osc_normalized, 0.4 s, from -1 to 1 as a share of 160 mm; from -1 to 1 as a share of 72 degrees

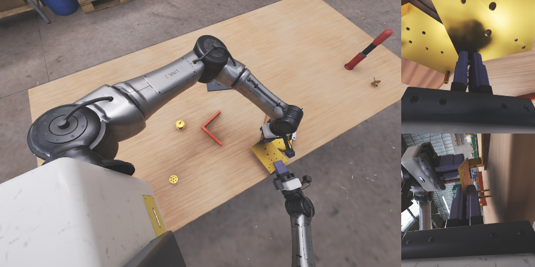R 533 11 39, 17 98 1, 0 1 -100, 3. L 557 125 59, 0 0 -100, -93 38 0, 6. Base. Head 62 68. Camera 186 50 700, 17 33 -93, 88 -47 0

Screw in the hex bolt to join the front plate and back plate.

[0.000, 0.000, 0.000, 0.000, 0.000, 0.000, 0.99, 0.006, -0.002, 0.000, -0.005, 0.004, -0.693, 0.88, 0.000, 0.000, 0.000, 0.000, 0.000]
